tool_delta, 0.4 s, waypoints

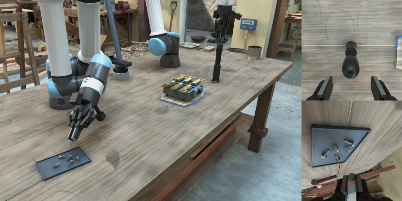R -241 431 681, -21 60 -77, 83 -30 -47, 11. L 389 242 1391, 0 100 0, -65 0 -76, 56. Camera 520, 0 42 91, 100 -1 0

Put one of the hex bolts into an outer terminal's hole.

R568560396490526548497 L500500500500500500500
